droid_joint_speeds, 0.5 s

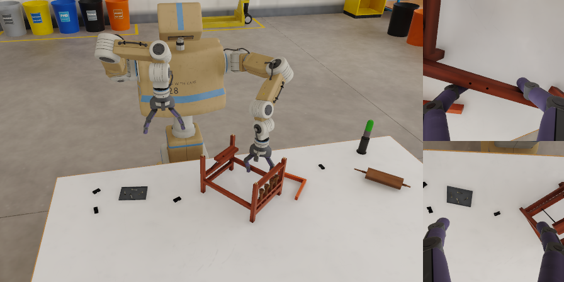R joints 131 7 -106 86 -84 39 75, 391 -120 299, 0 0 -100, 0 100 0, 126, tips 0 -74 146, 0 74 147. L joints 107 23 -130 84 -58 17 -150, 454 266 66, 0 0 -100, -51 -86 0, 69, tips 0 43 146, 0 -43 147. Torso joints 457. Base. Camera 1526 -179 1006, -81 18 -56, 21 98 1

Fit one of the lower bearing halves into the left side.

[0.00, 0.00, 0.00, 0.00, 0.00, 0.00, 0.00, 0.00, 0.000, 0.000, 0.000, 0.000, 0.000, 0.000, 0.01, 0.03, 0.07, 0.00, -0.08, 0.00, 0.29, 0.44, 0.000, 0.003, 0.001, 0.000, -0.004, 0.000, 0.000, 0.000, 0.000, 0.000]
